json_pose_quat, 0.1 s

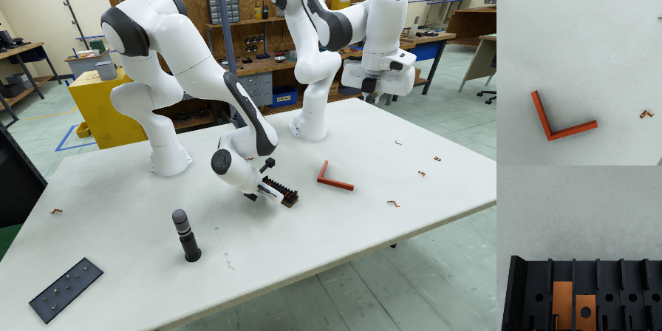R 397 -37 782, -27 54 -80, 90 44 0, 0. L 416 337 1070, -8 16 -98, 90 44 0, 12. Camera 993 -254 1360, -78 21 -59, 31 95 -7
{"right": {"position": [0.397, -0.037, 0.782], "rotation": [0.269, -0.500, -0.806, -0.166], "gripper": 0.000}, "left": {"position": [0.416, 0.337, 1.070], "rotation": [0.074, -0.526, -0.846, -0.046], "gripper": 0.012}}

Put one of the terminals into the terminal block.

{"right": {"position": [0.397, -0.036, 0.782], "gripper": 0.014}}
